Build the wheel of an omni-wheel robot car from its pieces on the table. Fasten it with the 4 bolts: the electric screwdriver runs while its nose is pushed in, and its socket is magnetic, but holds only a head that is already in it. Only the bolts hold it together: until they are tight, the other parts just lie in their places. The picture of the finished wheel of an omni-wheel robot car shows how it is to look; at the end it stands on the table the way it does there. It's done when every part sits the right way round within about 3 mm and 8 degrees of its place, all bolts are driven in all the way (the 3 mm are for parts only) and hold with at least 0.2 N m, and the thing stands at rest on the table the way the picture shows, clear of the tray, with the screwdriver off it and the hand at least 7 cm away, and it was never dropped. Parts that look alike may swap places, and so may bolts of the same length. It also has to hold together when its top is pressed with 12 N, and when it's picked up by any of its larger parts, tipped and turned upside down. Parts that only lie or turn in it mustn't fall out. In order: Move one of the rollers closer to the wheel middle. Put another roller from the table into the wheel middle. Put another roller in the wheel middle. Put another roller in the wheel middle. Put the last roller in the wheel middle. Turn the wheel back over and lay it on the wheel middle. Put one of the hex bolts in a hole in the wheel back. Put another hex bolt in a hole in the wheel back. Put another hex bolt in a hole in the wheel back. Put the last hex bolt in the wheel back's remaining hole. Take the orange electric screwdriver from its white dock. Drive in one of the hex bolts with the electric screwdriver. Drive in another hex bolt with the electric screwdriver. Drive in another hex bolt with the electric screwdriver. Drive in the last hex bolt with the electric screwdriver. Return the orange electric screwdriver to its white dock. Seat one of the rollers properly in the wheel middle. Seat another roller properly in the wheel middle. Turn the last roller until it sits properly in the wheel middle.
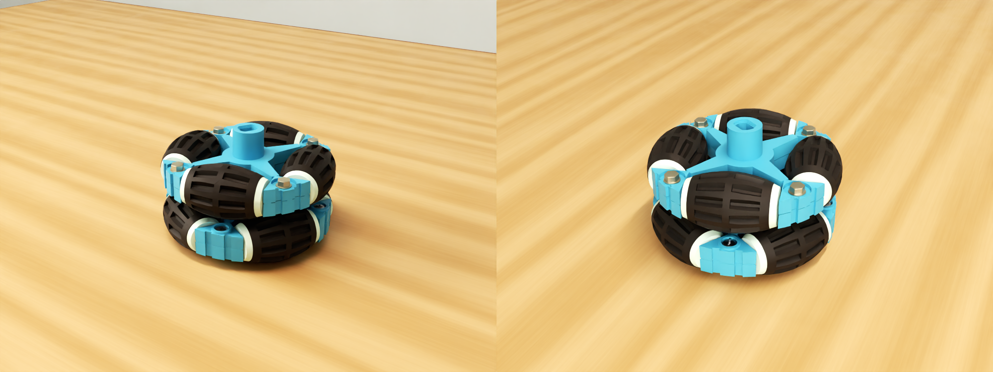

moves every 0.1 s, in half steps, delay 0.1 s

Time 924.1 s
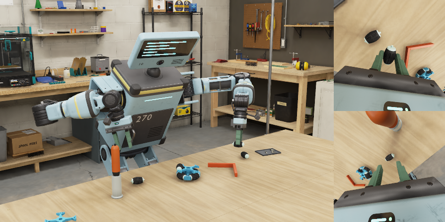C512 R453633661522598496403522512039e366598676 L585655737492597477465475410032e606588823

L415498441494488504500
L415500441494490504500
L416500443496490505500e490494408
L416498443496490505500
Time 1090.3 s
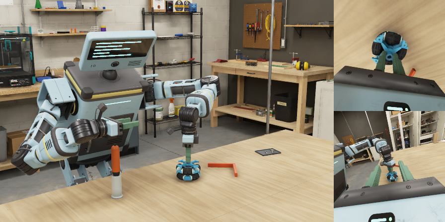C512 R464597632581500558558500419050e359633629 L519657683499600500512500599019e552583752

L500508500
L500506500
L500506500
L500508500
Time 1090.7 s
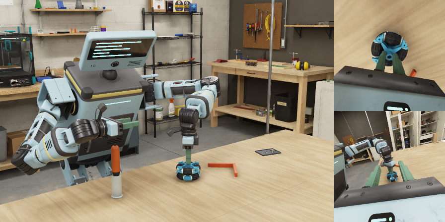C512 R464597632581500558558500419050e359633629 L519659683499600500512500599019e552584751

L500506500
L500506500
L500506500
hold
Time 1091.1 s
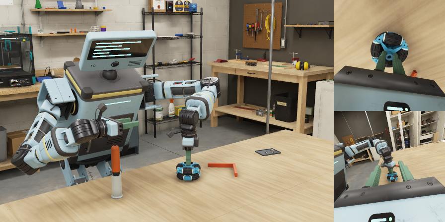C512 R464597632581500558558500419050e359633629 L519660683499600500512500599019e552585751

L501502498
L501504498
hold
L500500500500500500500
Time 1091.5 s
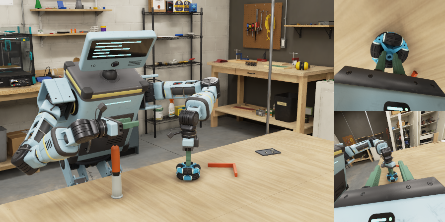C512 R464597632581500558558500419050e359633629 L519661683499600501512499599019e552585751

hold
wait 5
L500500500500500500515
L500500500500500500513
hold
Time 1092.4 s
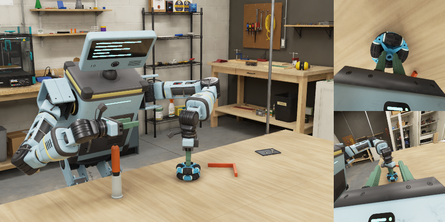C512 R464597632581500558558500419050e359633629 L519661683499600501512499599020e552585751

hold
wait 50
R494498499 L500492500
R478494495 L500474500
R462490492 L500462500
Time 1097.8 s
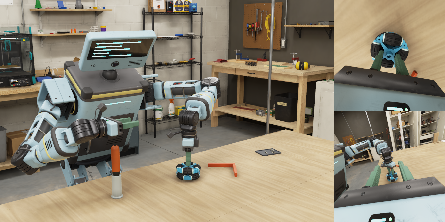C512 R464597632581500558558500419050e359633629 L519660683499600501512499599032e552585751

R452488490 L500460500
R442484488 L500468500
R432480485
R426480485 L500498500
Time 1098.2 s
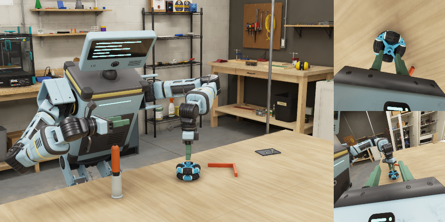C512 R454594629581500558558500419050e351631630 L519652683499600501512499599032e552582752

R426478485
R429480486
R438484488
R450486489
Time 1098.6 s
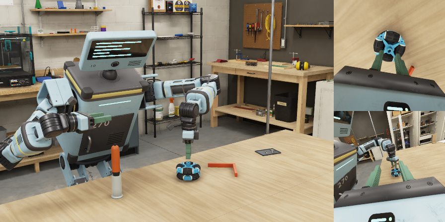C512 R437589626581500558558500419050e339628633 L519652683499600501512499599032e552581752

R462488492
R474494495
hold
R498500499
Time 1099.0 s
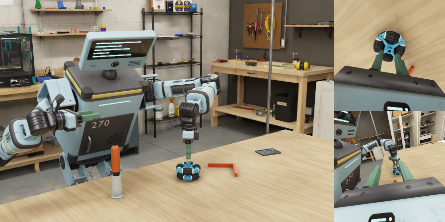C512 R428587624581500558558500419050e333626634 L519652683499600501512499599032e552581752

hold
hold
hold
R499492502 L498490499e503510503
R499474502e508486501 L500474500e503518508
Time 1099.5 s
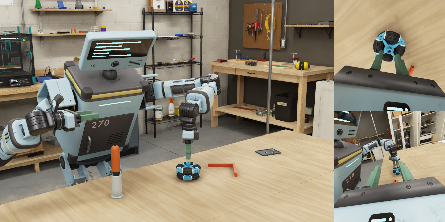C512 R428587624581500558558500419050e333626634 L519651683499600501512499599032e552581752

R499456502498500499500e514470504 L500458500498500499500e502512510
R499444502e514456508 L503444497
R499446502e513452510 L500446500e492488508
R500446500500500500500e514448513 L498444499e490496507
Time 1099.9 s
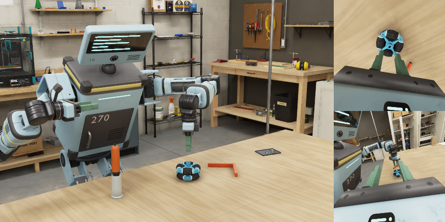C512 R428576625581500558558499419050e335620634 L520641683500600500512500599032e552581754

R501454498e515454515 L500456500e486492507
R501468498e514464517 L500470500e484496506
R502488496502500501500e512480516 L499490502502500501500e485512504
R503504497 L499504502
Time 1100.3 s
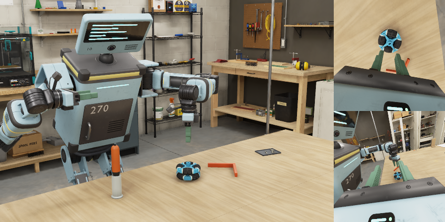C512 R428567624581500558558499419050e338611635 L519632683499600500512500599032e551580755

hold
hold
R497494501
hold
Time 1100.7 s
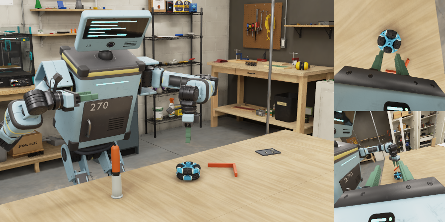C512 R428568624581500559559500419050e339610637 L519633683499600501512499599032e549582755

hold
B500502500
B500506500
B500510500
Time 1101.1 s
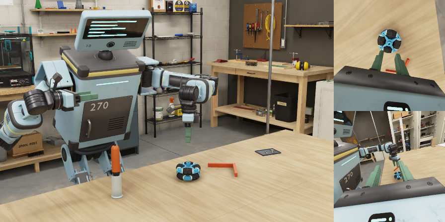C512 R428568624581500559559500419050e339610637 L520633683499600501512499599032e550582755

B500514500
B500518500
B500522500
B500525500
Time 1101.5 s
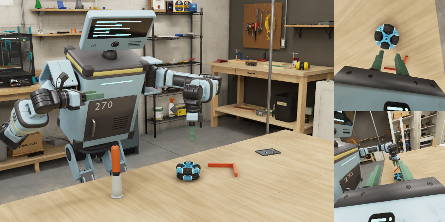C512 R434568628581500559559500419050e343610640 L525633688499600501512499599032e554582759

B500528500
B500530500
B500532500
B500534500
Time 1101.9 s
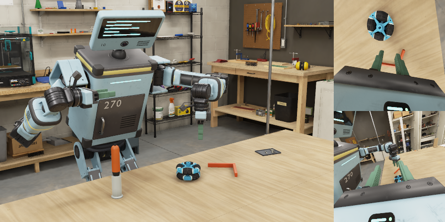C512 R444568636581500559559500419050e353610648 L536633695499600501512499599032e564582766

B500536500
B500537500
B500537500
B500537500
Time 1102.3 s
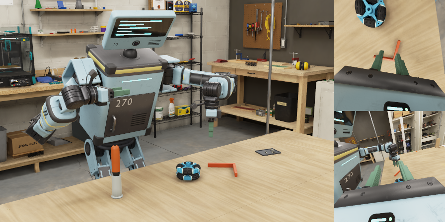C512 R457568645581500559559500419050e366610657 L549633705499600501512500599032e577582775

L500500500 B500537500
B500536500
B500535500
B500533500
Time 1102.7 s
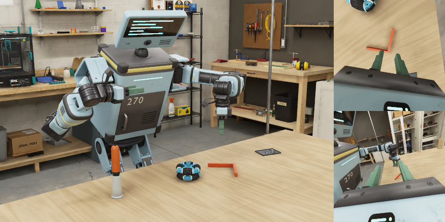C512 R470568655581500559559500419050e379610666 L562633714499600501512500599032e590582785

B500531500
B500528500
B501526500
B501523500
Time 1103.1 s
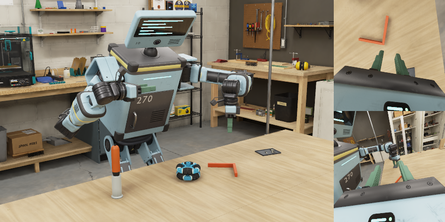C512 R481568663581500559559500419050e391610675 L573633722499600501512500599032e602582793

B500519500
B500515500
B500511500
B500507500
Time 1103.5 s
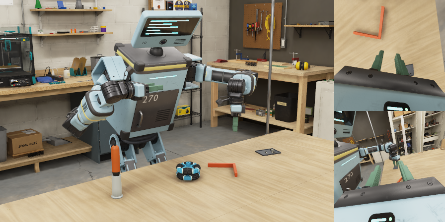C512 R488568667581500559559500419050e398610680 L579633727499600500512500599032e609582798

hold
hold
hold
hold
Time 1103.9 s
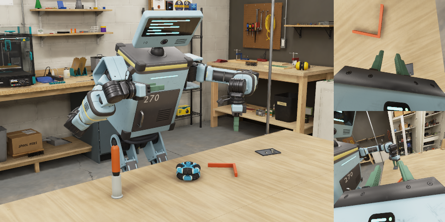C512 R489568668581500559559500419050e399610681 L580633727499600501512500599032e610582799

hold
hold
hold
hold
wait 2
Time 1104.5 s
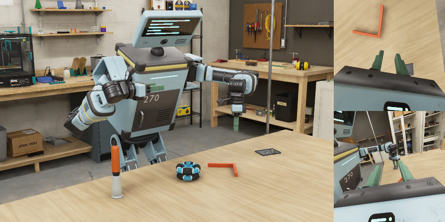C512 R489568668581500559559500419050e399610681 L580633727499600501512500599032e610582799

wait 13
L505502502500502500500
L519508511500506500500
L536516518500510500503
L550522526500516500500
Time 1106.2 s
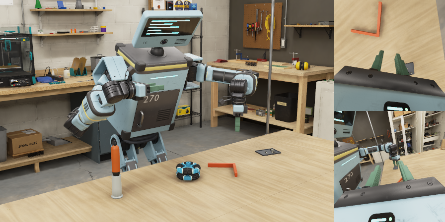C512 R489568668581500559559500419050e399610681 L583634729499600501515500599032e611582801

L562528534500522500494
L574532539500528500500
L579534544500534500500
L583536545500538500500
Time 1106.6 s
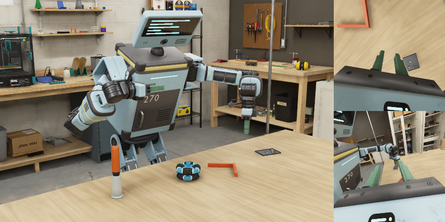C512 R489568668581500559559500419050e399610681 L598640737499600501533500594029e613584811

L584536543499540497496
L584536543499540497500
L583538545500540500500
L582536543500538500500
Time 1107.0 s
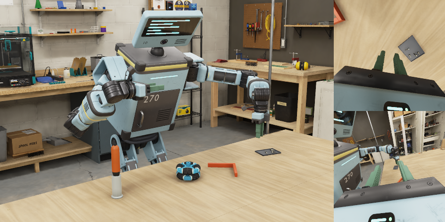C512 R489568668581500559559500419050e399610681 L616648747499600500560500580025e613585822

L578536541501534498500
L567534536501526498500e499498517
L553534528498520499497
L539530520498516499500
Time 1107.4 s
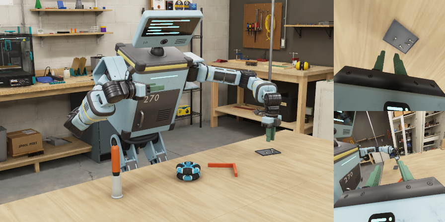C512 R489568668581500559559500419050e399610681 L632656756500600500577500564025e613586828

L524526515501510498500
L511514505
hold
L500500500500500500500
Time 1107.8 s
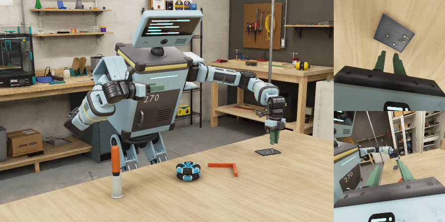C512 R489568668581500559559500419050e399610681 L637661758500600500581500559022e613587829

hold
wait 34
L500502500500496500500
L498504504498488499500
L498508505496476500500
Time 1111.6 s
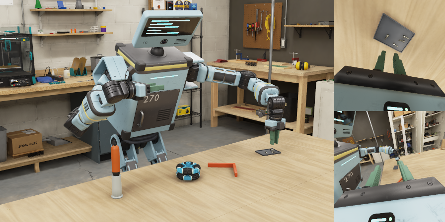C512 R489568668581500559559500419050e399610681 L637661758500600500580500560022e613587829

L497510507494466499500
L497512507491458500500
L498512505491452500500
L498512505490446502500
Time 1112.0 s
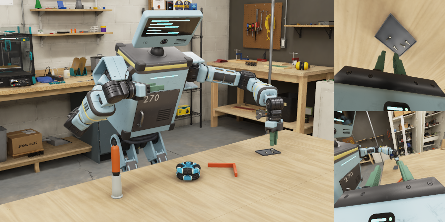C512 R489568668581500559559500419050e399610681 L636663759501600496563503577022e612588832

L497512507488444503500
L496514509489444504500
L499512508489444506500
L498512505489448506500
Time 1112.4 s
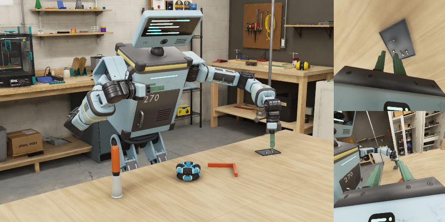C512 R489568668581500559559500419050e399610681 L635666761502599489525511596022e612588837

L499512506491454505500
L498510505491462505500
L498510505493470506500
L498508504496478505500
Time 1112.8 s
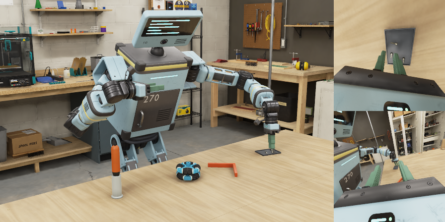C512 R489568668581500559559500419050e399610681 L635668762503598482490518598022e611589841

L499504502
L499502502498498499500
hold
L498500499500500500500
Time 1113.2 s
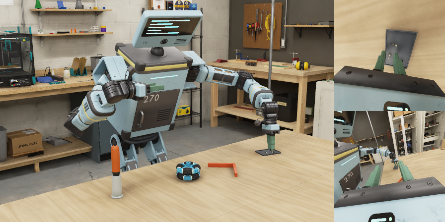C512 R489568668581500559559500419050e399610681 L635670762504598480479520596022e610589843

hold
hold
hold
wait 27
L500502500502500501492
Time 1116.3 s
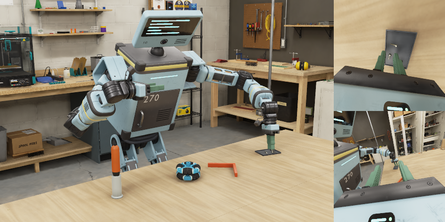C512 R489568668581500559559500419050e399610681 L635670762504598480479520596022e610589843

L502506501510498502500
L501508498514496502500e506502472
L501510498513496501500
L500510500510496502500
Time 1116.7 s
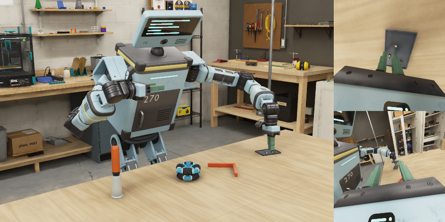C512 R489568668581500559559500419050e399610681 L635671762503599487477513597014e611590839

L501510503
L500508500
L500506500
L500504500
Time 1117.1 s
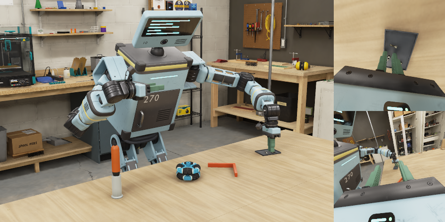C512 R489568668581500559559500419050e399610681 L635673762502600491476510597014e611591836

L500504500
L500504500
L500504500
L500504500
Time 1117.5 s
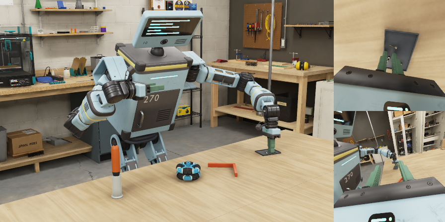C512 R489568668581500559559500419050e399610681 L635674762502600491476510597014e611591836

L500504500
L500504500
L500504500
L500504500
L500506500
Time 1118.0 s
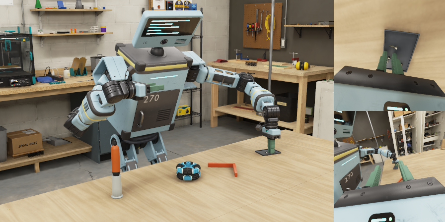C512 R489568668581500559559500419050e399610681 L635675762502600490476510597014e611591836

L500500500
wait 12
L500502500500500500486
hold
hold
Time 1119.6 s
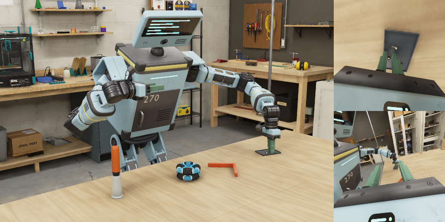C512 R489568668581500559559500419050e399610681 L635674762502599490476510597009e611591836

L499502502
hold
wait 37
L500494500
L500478500
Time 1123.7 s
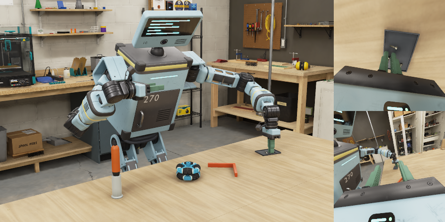C512 R489568668581500559559500419050e399610681 L635674762502600491476510597008e611591836

L501462498
L500454500
L500454500
L500462500
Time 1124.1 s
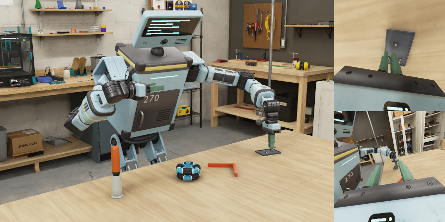C512 R489568668581500559559500419050e399610681 L635666762502600490476510597008e611589838

L500474500
hold
hold
hold
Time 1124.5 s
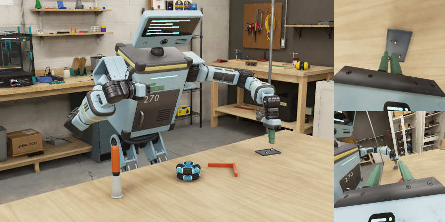C512 R489568668581500559559500419050e399610681 L635661762502600491476510597008e612587839

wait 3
B500499500
B500496500
B500493500
B500489500
B500485500
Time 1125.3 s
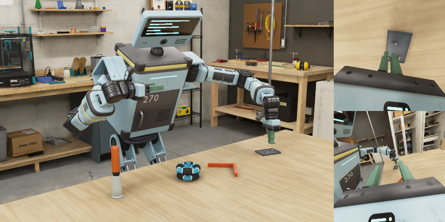C512 R488568667581500559559500419050e398610680 L633662761502600490476510597008e610587838

B500482500
B500479500
B500476500
B500474500
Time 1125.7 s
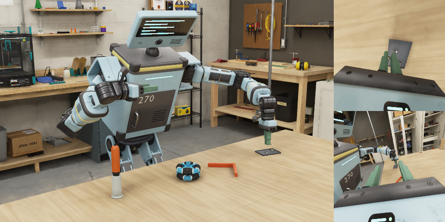C512 R481568663581500559559500419050e392610675 L627662757502600490476510597008e604587834

B500471500
B500469500
B500467500
B500465500
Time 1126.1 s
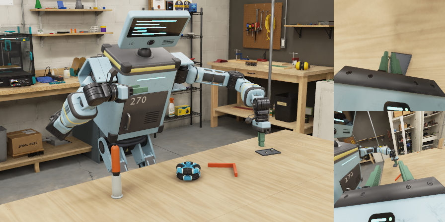C512 R471568655581500559559500419050e382610668 L617662749502600490476510597008e594587826

B500464501
B500463501
B499462500
B499462500
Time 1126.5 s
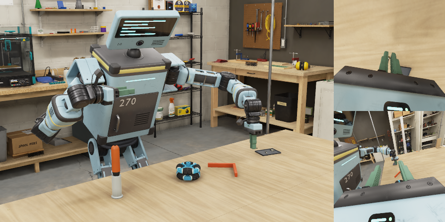C512 R458568646581500559559500419050e369610658 L604661740502600491476510597008e581587817

B500462500
B500463500
B500463500
B500464500
